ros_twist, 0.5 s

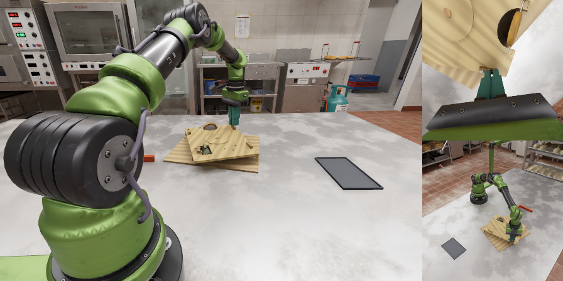R 535 -230 58, 0 0 -100, 83 56 0, 5. Camera -174 -122 314, 90 -2 -43, -3 -100 -1

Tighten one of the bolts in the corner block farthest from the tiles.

twist: {linear: {x: -0.007, y: -0.004, z: 0.000}, angular: {x: 0.00, y: -0.01, z: -1.35}}
gripper: {position: 0.006}
